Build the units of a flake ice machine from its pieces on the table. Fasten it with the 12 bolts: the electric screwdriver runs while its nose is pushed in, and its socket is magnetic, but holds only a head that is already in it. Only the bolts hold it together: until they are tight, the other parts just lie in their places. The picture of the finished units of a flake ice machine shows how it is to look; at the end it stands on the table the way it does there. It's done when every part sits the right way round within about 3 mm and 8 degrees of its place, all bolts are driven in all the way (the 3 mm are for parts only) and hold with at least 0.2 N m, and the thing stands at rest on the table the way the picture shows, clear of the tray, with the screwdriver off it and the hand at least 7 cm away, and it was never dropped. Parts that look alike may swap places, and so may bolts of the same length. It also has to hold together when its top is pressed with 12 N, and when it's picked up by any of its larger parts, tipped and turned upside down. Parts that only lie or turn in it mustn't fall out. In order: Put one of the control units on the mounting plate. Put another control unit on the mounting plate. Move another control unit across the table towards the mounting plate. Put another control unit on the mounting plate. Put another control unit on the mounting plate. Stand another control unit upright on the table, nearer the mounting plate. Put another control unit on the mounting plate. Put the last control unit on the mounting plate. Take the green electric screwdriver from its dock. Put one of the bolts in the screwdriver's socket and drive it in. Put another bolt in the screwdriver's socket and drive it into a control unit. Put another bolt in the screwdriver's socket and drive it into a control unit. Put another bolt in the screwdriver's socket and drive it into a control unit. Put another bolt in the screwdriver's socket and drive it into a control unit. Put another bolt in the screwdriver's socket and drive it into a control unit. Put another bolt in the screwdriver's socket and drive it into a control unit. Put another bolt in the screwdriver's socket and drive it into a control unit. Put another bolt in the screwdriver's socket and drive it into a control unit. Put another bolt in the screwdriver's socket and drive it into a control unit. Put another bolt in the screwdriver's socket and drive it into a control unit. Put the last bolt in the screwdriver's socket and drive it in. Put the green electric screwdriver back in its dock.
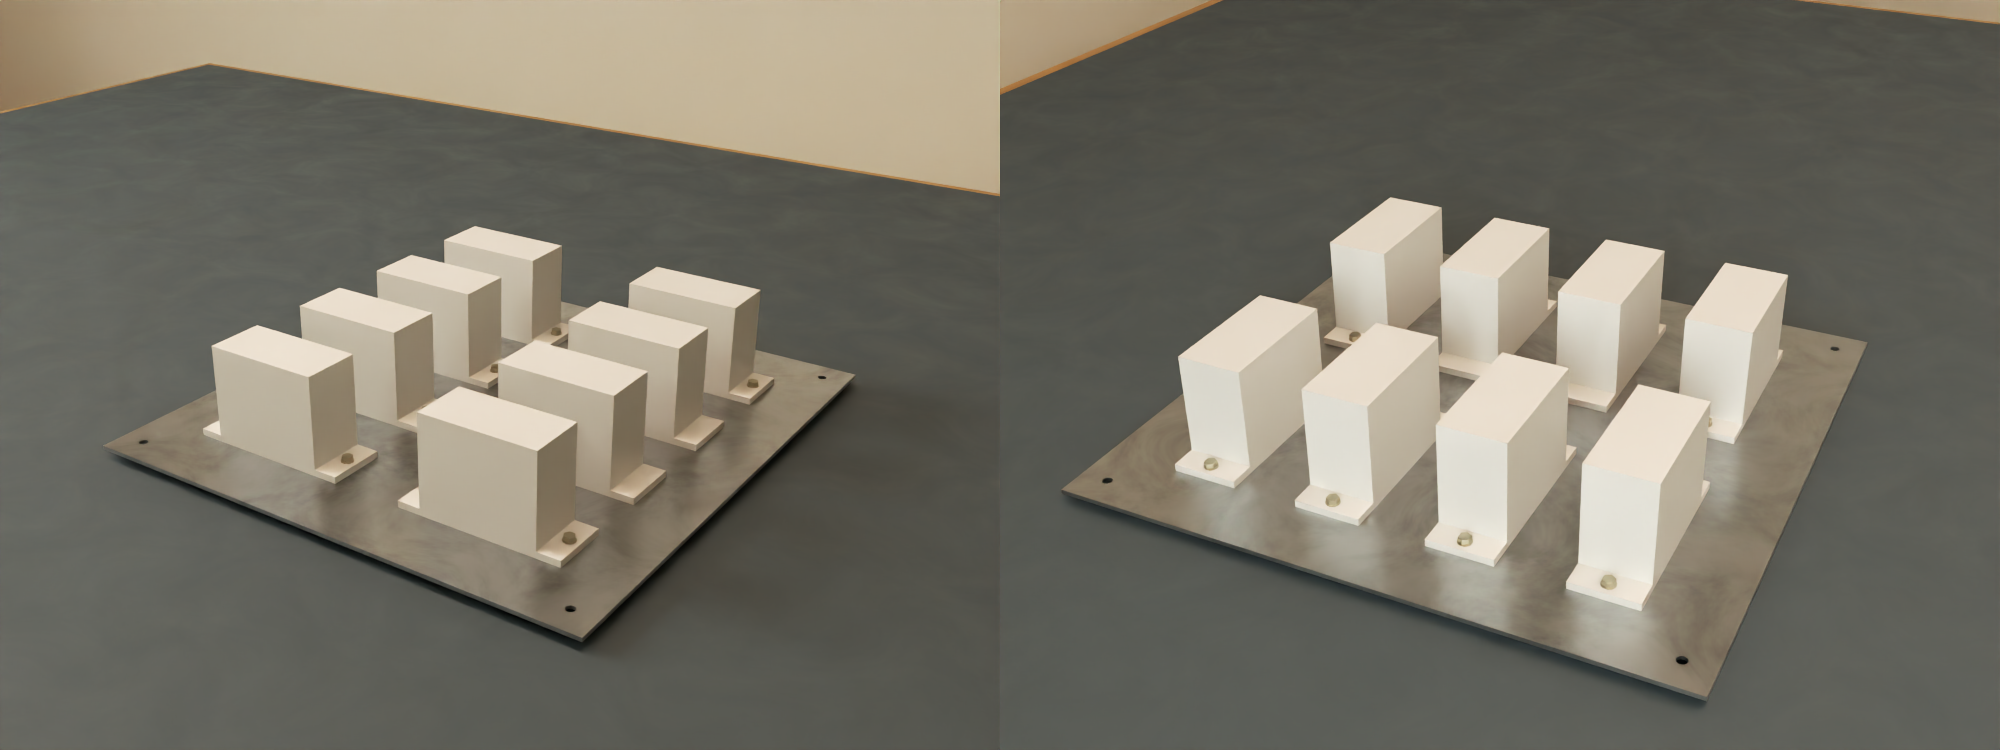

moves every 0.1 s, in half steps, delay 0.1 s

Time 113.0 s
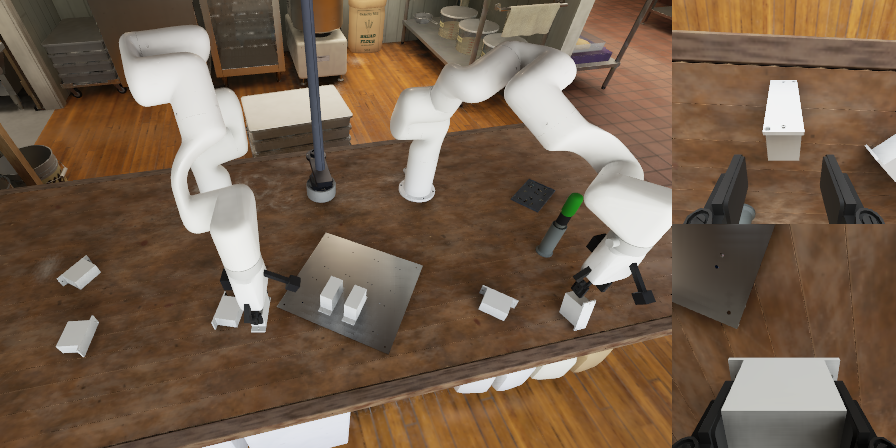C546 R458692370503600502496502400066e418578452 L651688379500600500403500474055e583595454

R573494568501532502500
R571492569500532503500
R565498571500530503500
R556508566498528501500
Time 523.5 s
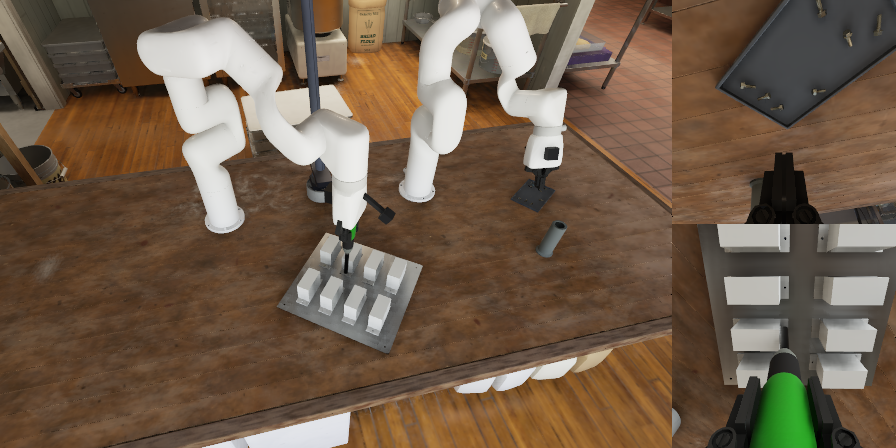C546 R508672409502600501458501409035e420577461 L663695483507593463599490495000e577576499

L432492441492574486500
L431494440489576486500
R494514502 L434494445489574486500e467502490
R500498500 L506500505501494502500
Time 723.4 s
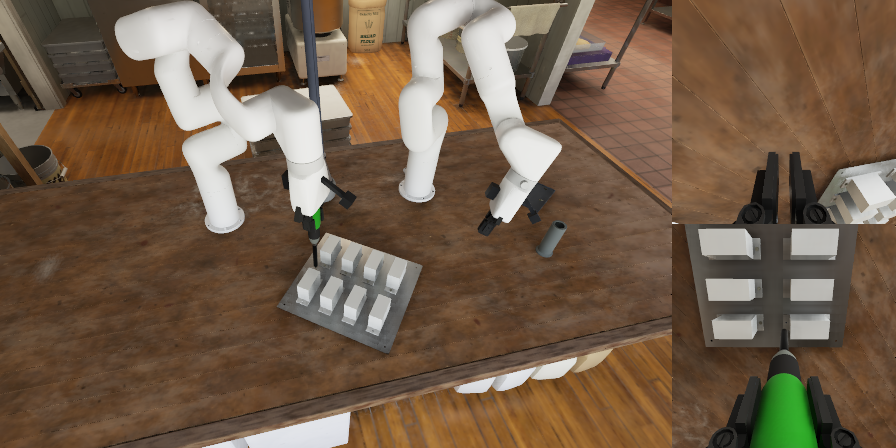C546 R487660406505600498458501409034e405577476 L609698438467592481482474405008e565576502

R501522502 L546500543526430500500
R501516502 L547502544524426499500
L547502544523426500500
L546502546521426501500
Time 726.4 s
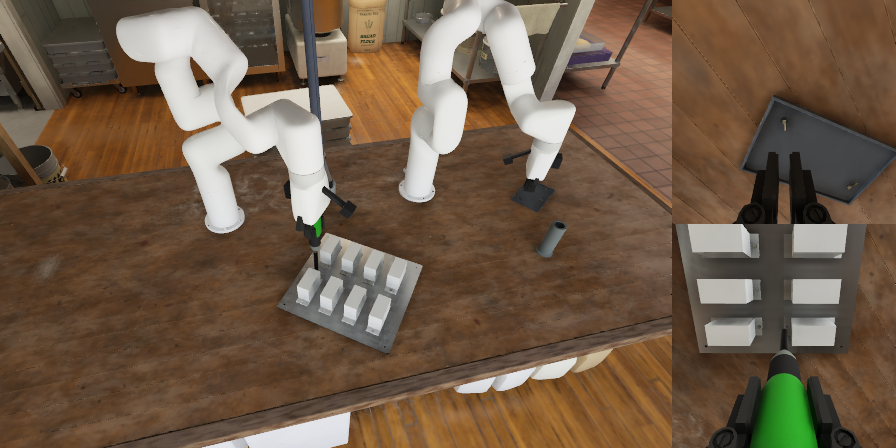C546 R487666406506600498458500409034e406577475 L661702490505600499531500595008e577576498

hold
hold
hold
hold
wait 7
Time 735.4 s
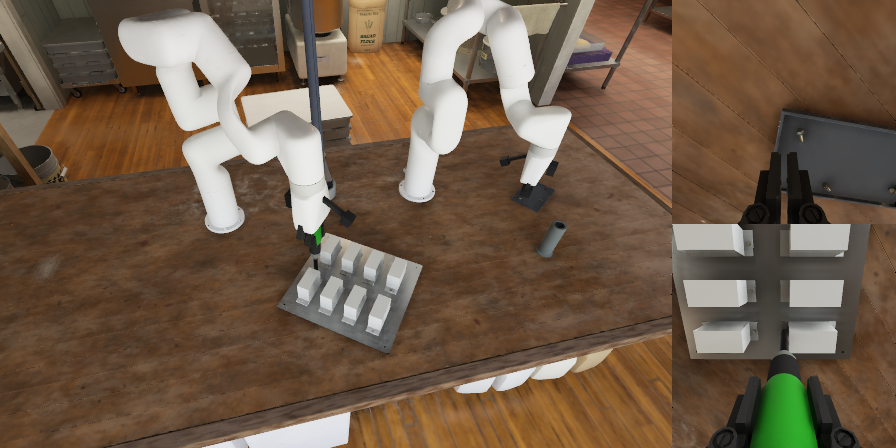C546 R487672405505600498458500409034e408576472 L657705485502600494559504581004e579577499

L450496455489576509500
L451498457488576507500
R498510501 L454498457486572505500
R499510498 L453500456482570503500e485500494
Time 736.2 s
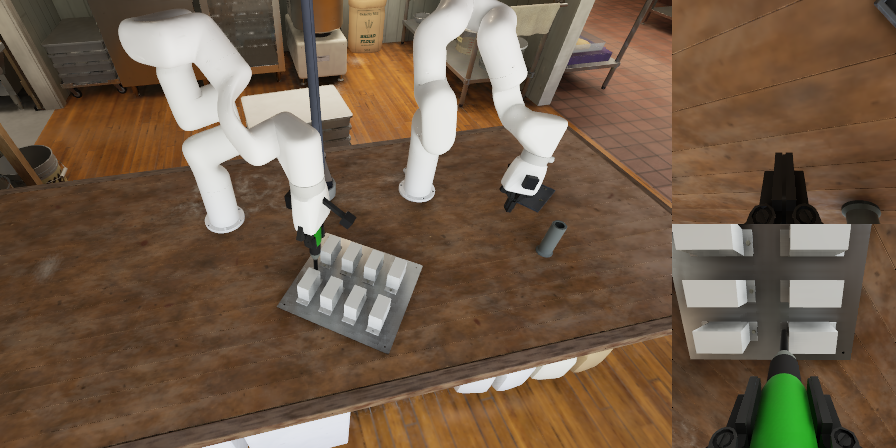C546 R487672404505600498458501409034e408576472 L637704467482597482598516488000e570576497

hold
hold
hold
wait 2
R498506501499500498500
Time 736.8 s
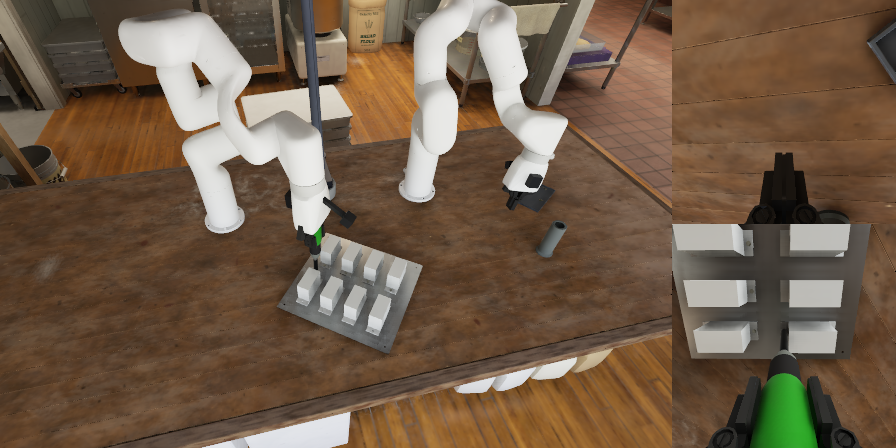C546 R487671404505600499458501409034e408576472 L640704470485597483599516505000e571576497

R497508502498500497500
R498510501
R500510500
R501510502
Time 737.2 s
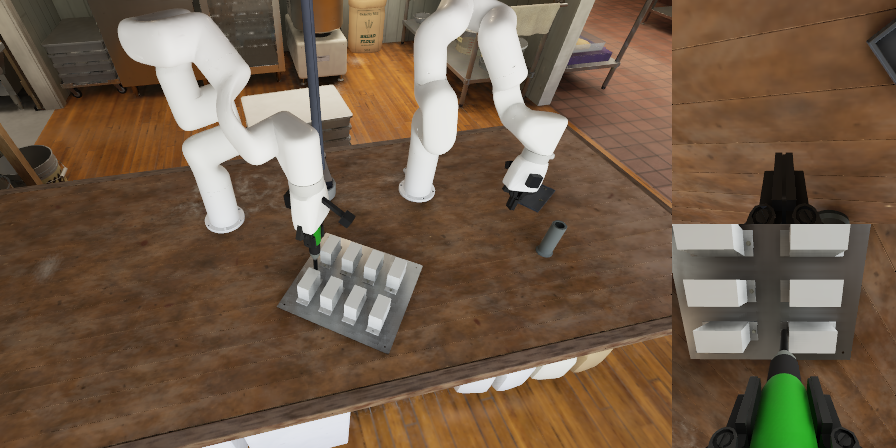C546 R487672404506600498458501409034e408576472 L640704470485597483599516505000e571576497

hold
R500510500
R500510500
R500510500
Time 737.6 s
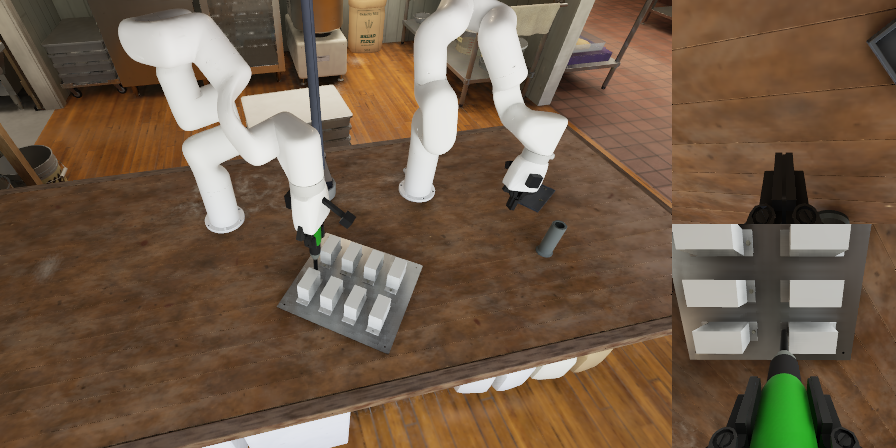C546 R487672405505600498458501409034e408576472 L640704470485597483599516505000e571576497

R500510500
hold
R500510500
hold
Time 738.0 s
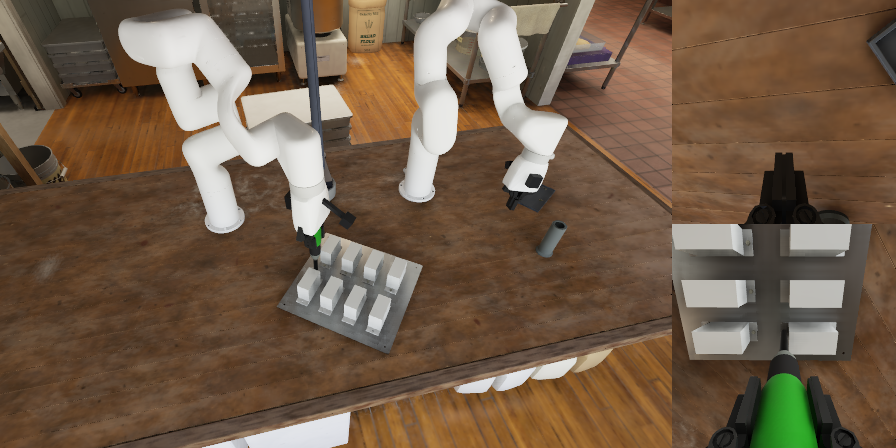C546 R487672404505600498458501409034e408576472 L640704470485597483599516505000e571576497

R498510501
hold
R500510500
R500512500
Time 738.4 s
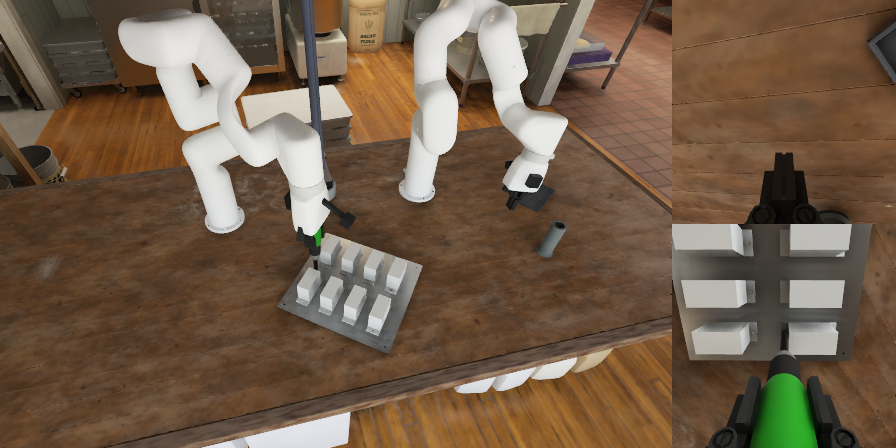C546 R487673404506600498458501409034e408576472 L640704470485597483599516505000e571576497

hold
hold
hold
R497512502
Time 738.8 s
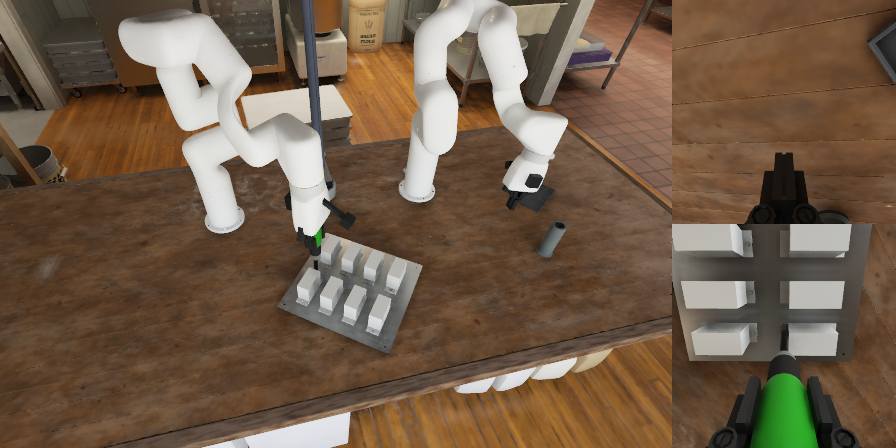C546 R487673404506600498458501409034e409576472 L640704470485597483599516505000e571576497

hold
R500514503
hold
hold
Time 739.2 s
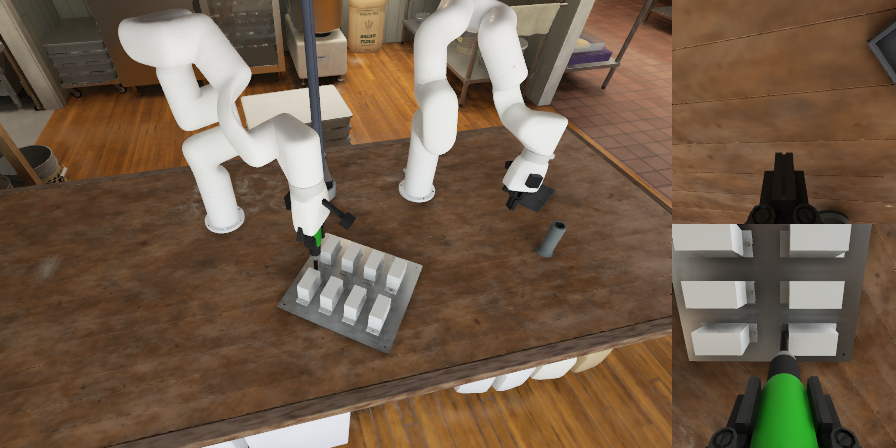C546 R487673404506600498458501409034e408576472 L640704470485597483599516505000e571576497

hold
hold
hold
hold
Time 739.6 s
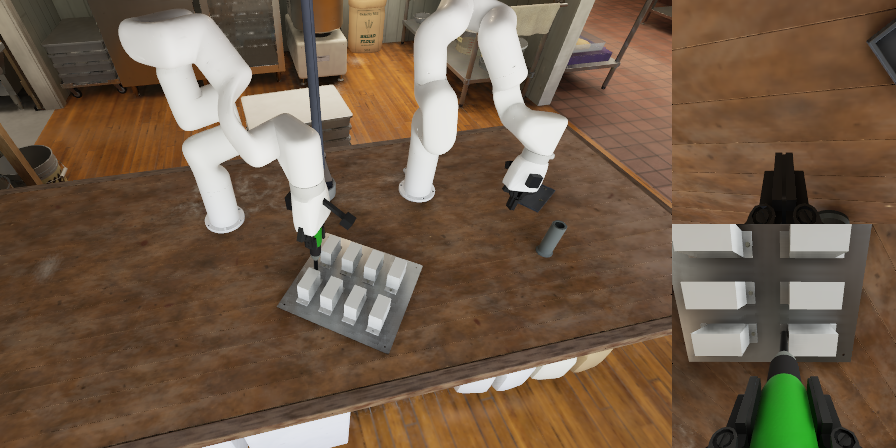C546 R488673404506600498458500409034e409576472 L640704470485597483599516505000e571576497

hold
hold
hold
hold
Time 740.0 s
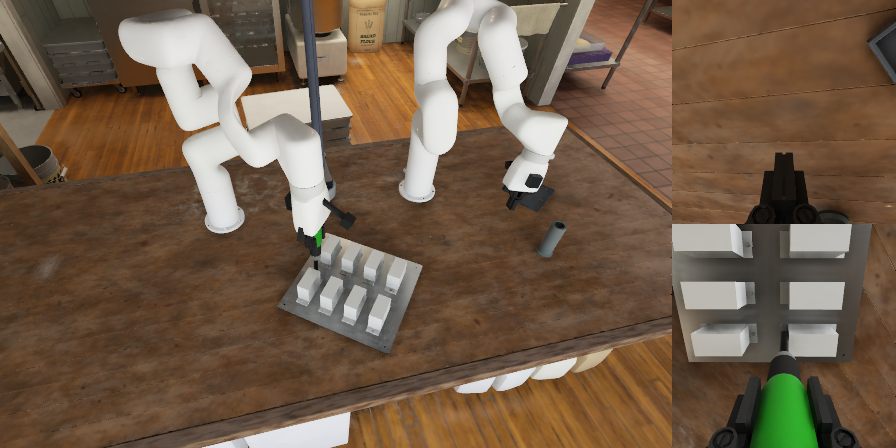C546 R488673404506600498458500409034e408576472 L640704470485597483599516505000e571576497

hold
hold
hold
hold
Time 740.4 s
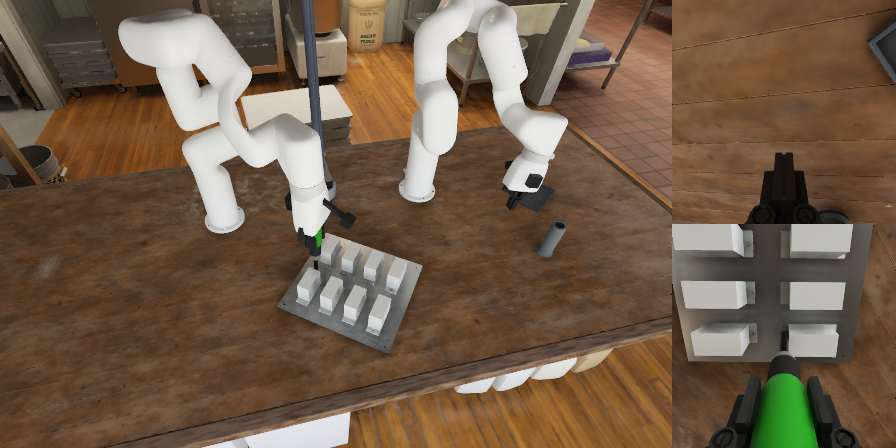C546 R488673404506600498459500409034e408576472 L640704470485597483599516505000e571576497

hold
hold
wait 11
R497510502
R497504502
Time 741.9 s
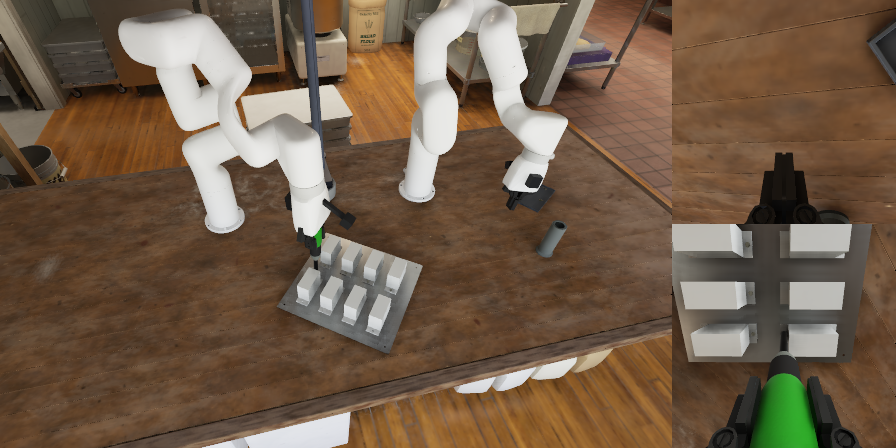C546 R488673404506600498458500409034e408576472 L640704470485597483599516505000e571576497

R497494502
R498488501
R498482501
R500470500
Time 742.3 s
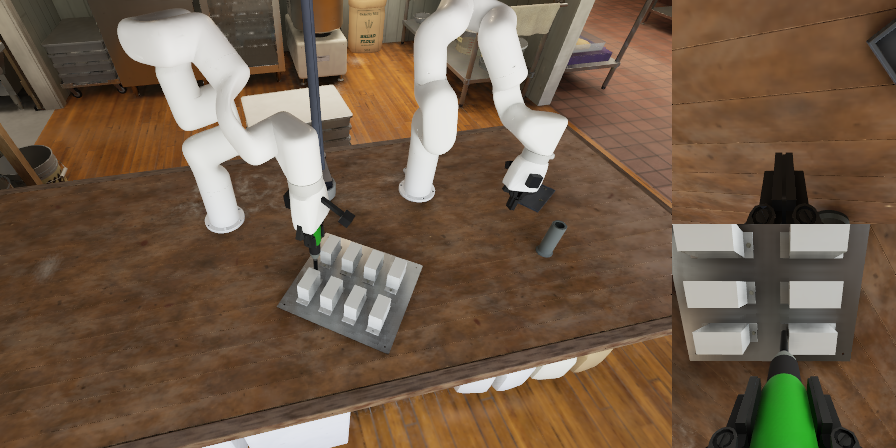C546 R487672405507600497458500409034e407576473 L640704470485597483599516505000e571576497

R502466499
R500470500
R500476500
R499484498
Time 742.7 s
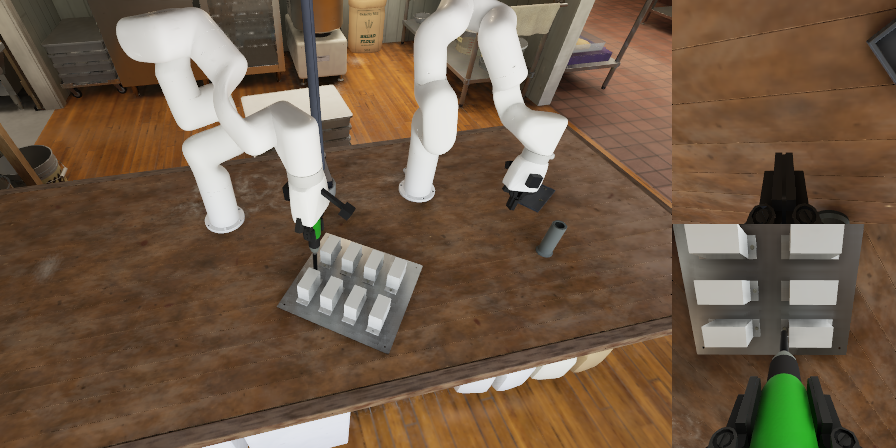C546 R487665405506600498458500409034e406577475 L640704470485597483599516505000e571576497

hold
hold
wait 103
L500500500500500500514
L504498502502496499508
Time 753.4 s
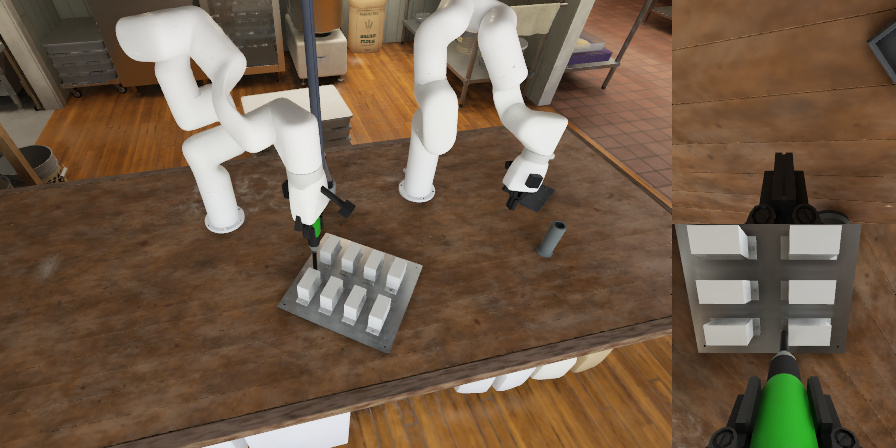C546 R487664405506600498458501409034e406577475 L640704470485597483599516505000e571576497

L511496507504488499500
L516494511504480499500
L519492515507474499500
L525492519509468498500
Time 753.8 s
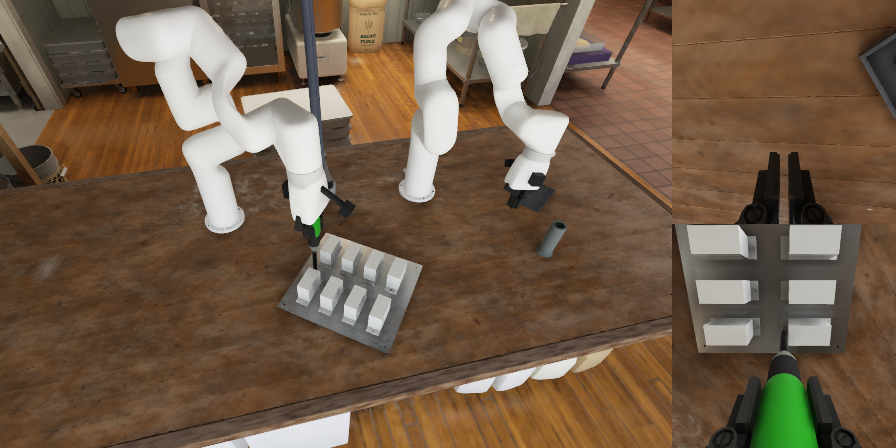C546 R487664405506600498458501409034e406577475 L642703471488598484598515516006e571576497

L528492519509466498500
L524494522507464499500
L524494522508466497500
L524494522508466497500
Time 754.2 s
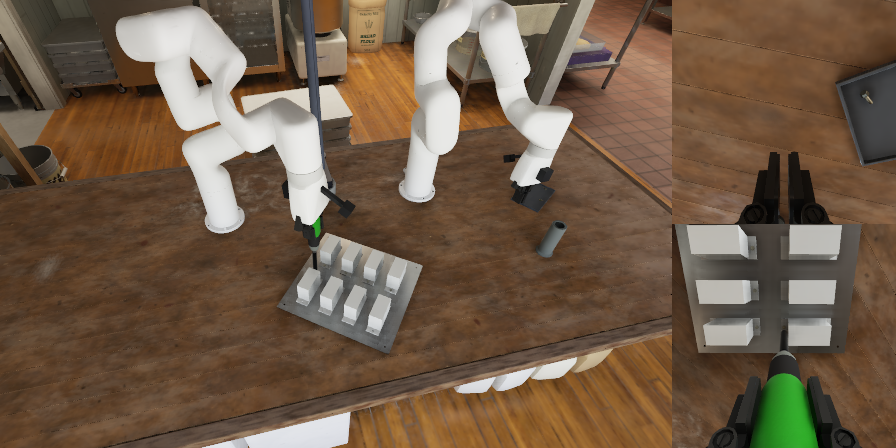C546 R487664405506600498458501409034e406577475 L648702476492599487590512541006e571576496

L523494520506466498500
L522494521506464498500
L522494521508464497500
L524494522508466497500
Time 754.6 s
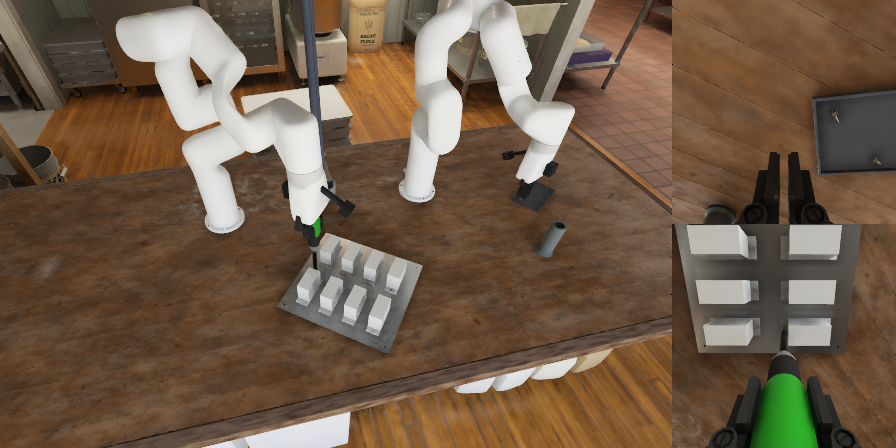C546 R487664405506600498458501409034e406577475 L653700481497600491576508565006e572576496

L523496523505466496500
L520496522505466496500
L519496521505466496500
L519498518505470496500
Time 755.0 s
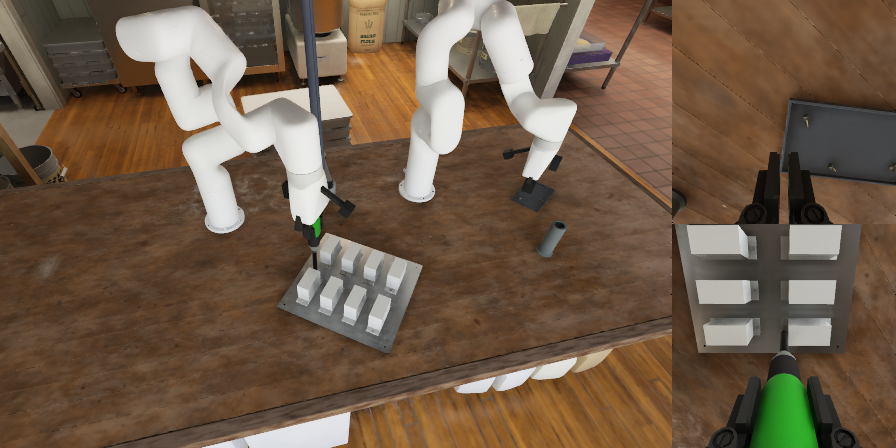C546 R487664405506600498458501409034e406577475 L658699486501600495557503582006e573576496

L516500518505474496500
L513506513502482496500
L506516508500488497500
L501518504
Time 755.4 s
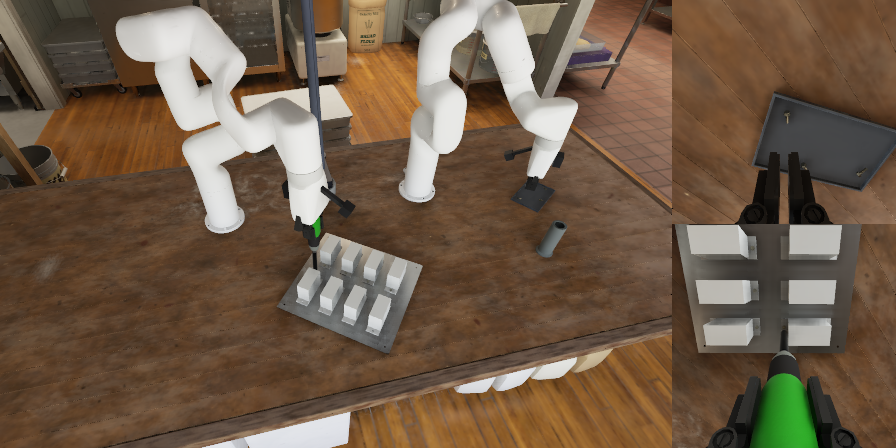C546 R487664405506600498458501409034e406577475 L661700489504600498542500591006e575576497

hold
L500500500502500499500
hold
hold
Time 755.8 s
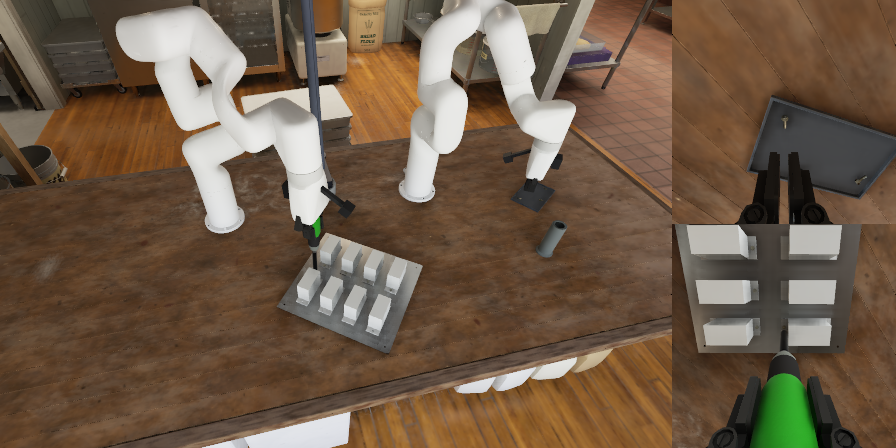C546 R487664405506600498458501409034e406577475 L661702489505600498540500591006e577576498

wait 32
L500502500500500500503
L500508500
L501518502
L500526503
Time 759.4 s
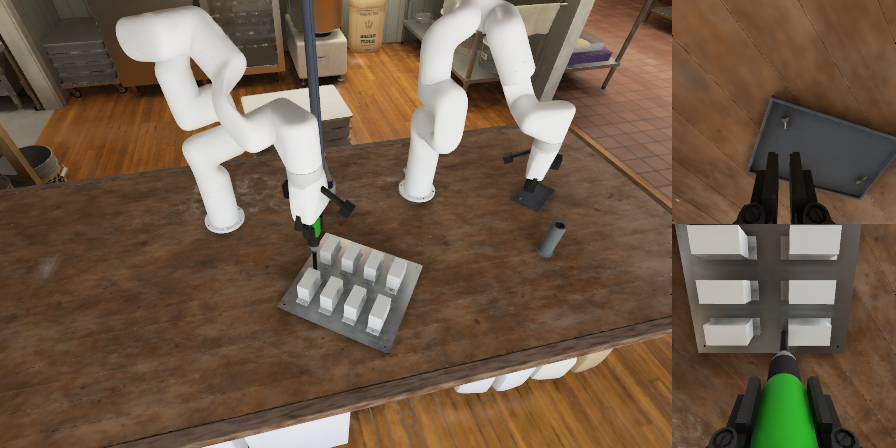C546 R487664405506600498458501409034e406577475 L661703489505600498541500591008e578576498

L501530502
L501530502
L501528502
L501522502
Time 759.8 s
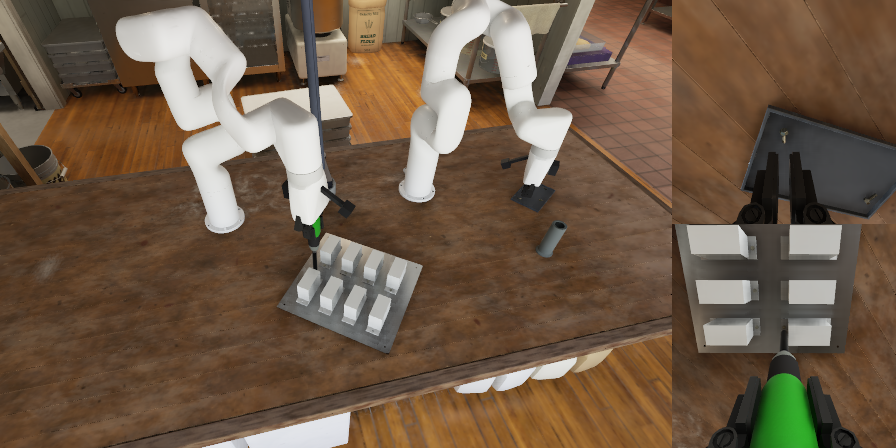C546 R487664405506600498458501409034e406577475 L661709489505600498541500591008e584577501

L498518501
L500510500
L500506500
L503504500
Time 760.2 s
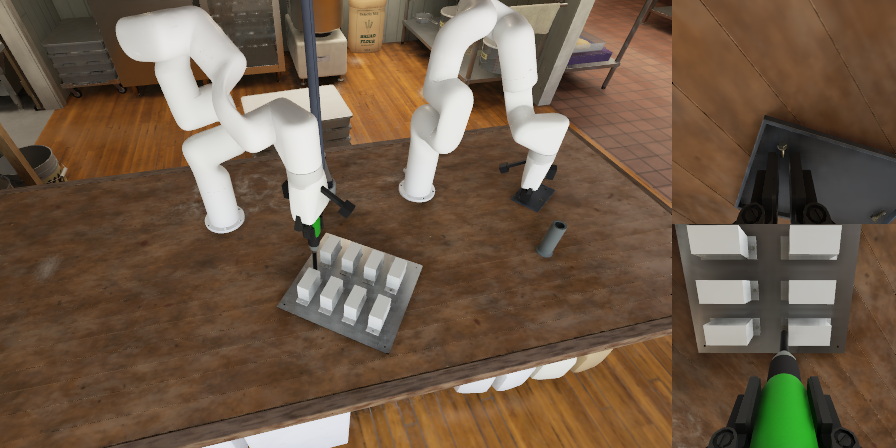C546 R487664405506600498458501409034e406577475 L661713490505600498540500591008e588578502

L501504502
L500502500
hold
hold
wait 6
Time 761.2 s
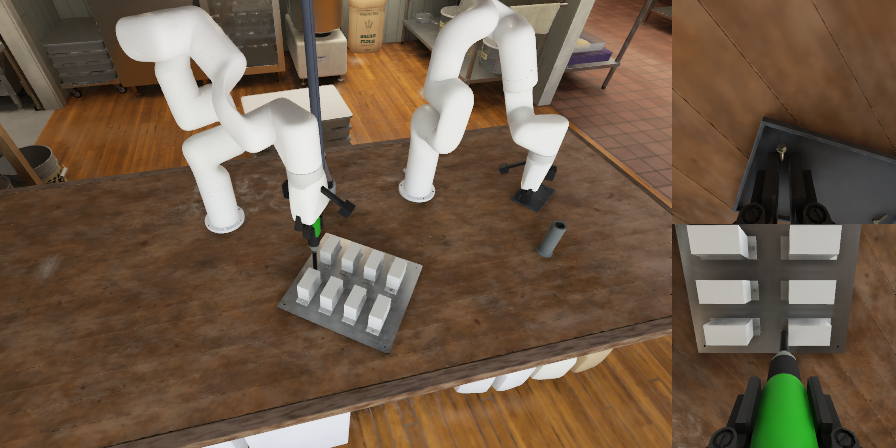C546 R487664405506600498458501409034e406577475 L661713490505600498541500591008e589578503

hold
hold
hold
L500500500500500500492
hold
L500502500
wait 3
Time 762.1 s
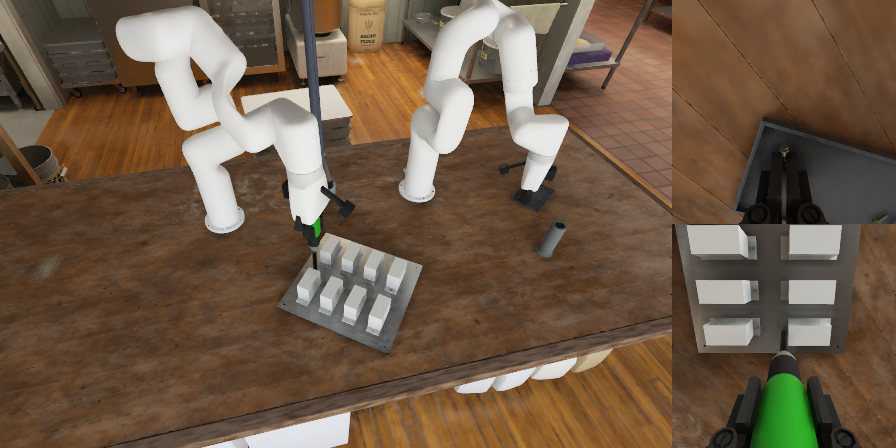C546 R487664405506600498458501409034e406577475 L661713490505600498541500591003e590578503

hold
hold
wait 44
L499486498500502500500
L496466498498504501500
